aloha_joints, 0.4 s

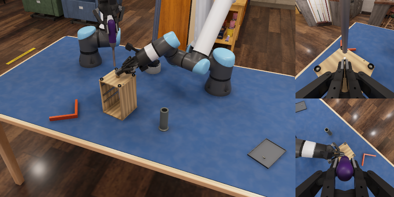R joints 30 -5 89 104 86 -12, 442 -21 438, 25 23 -94, 68 -73 0, 31. L joints 20 6 139 197 57 157, 430 1 227, 43 -75 -50, -86 -50 0, 2. Camera 1363 506 845, -75 -30 -59, -37 93 0
[0.351, 0.097, 2.418, 3.436, 0.988, 2.746, 0.02, 0.526, -0.084, 1.545, 1.807, 1.493, -0.208, 0.36]

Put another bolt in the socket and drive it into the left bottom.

[0.351, 0.097, 2.418, 3.436, 0.988, 2.746, 0.00, 0.545, -0.085, 1.576, 1.842, 1.535, -0.088, 0.25]
